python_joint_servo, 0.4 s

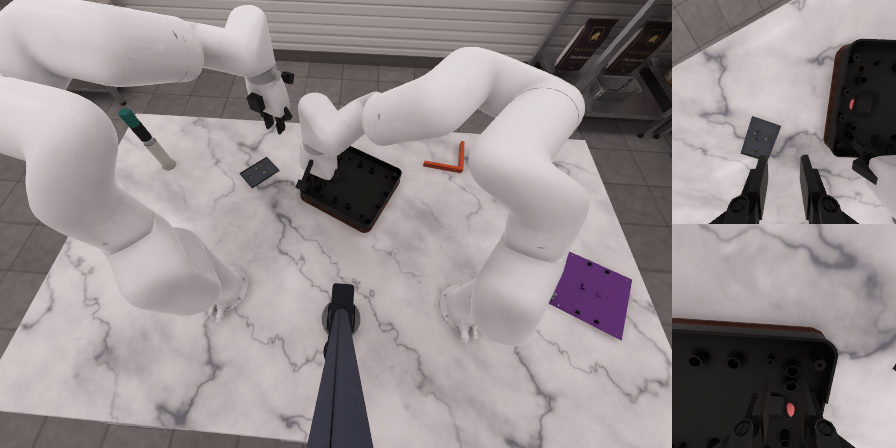R joints 55 23 -4 111 2 46 -108, 397 93 87, 0 1 -100, 38 92 1, 28. L joints 51 -3 -38 124 -2 58 -11, 500 230 201, 0 0 -100, -42 -91 0, 32. Camera -98 5 787, 44 4 -90, 8 -100 0
right.servo_j([0.963, 0.408, -0.068, 1.934, 0.036, 0.795, -1.878])
right.gripper.move(0.028)
left.servo_j([0.892, -0.044, -0.663, 2.162, -0.029, 1.011, -0.188])
left.gripper.move(0.032)

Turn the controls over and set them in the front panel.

right.servo_j([0.916, 0.197, -0.108, 2.186, 0.031, 0.764, -1.803])
